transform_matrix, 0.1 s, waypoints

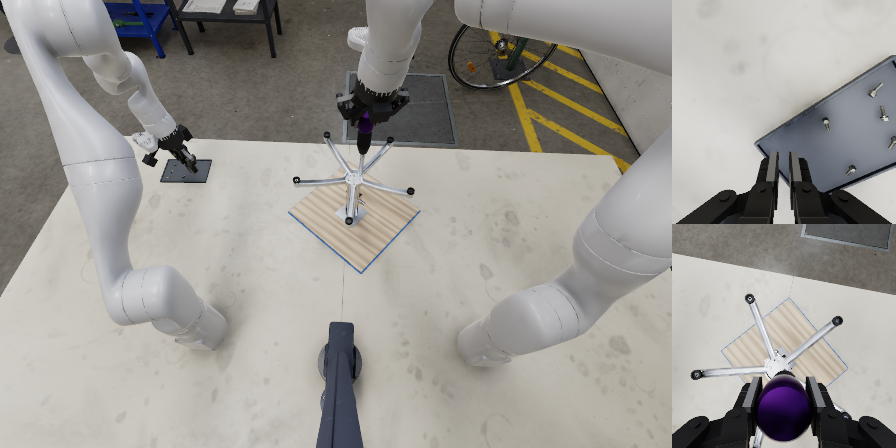R 422 -30 1128, 35 9 -93, 20 -98 -1, 36. L 534 492 817, -3 -13 -99, 55 82 -13, 9. Camera -93 4 1570, 51 3 -86, 6 -100 0
right matrix: 0.913 0.201 0.355 0.422 0.182 -0.980 0.085 -0.030 0.364 -0.013 -0.931 1.128; gripper: 0.036
left matrix: -0.833 0.552 -0.032 0.534 0.551 0.824 -0.132 0.492 -0.046 -0.128 -0.991 0.817; gripper: 0.009

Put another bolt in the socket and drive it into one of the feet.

right matrix: 0.913 0.201 0.355 0.421 0.182 -0.980 0.086 -0.030 0.365 -0.014 -0.931 1.129; gripper: 0.027
left matrix: -0.968 0.250 0.000 0.545 0.250 0.968 -0.010 0.526 -0.003 -0.010 -1.000 0.809
